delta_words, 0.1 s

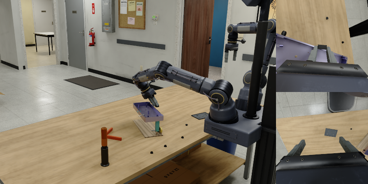R 684 335 1999, -1 100 0, -73 -1 -69, 110. L 128 617 1798, 54 84 3, 47 -27 -84, 28. Base. Camera 793, 0 28 96, 100 -1 0

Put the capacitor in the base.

R right 0 L left 16 up 5 away 2 tipaway 7 cw 6 tipleft 2 close 3
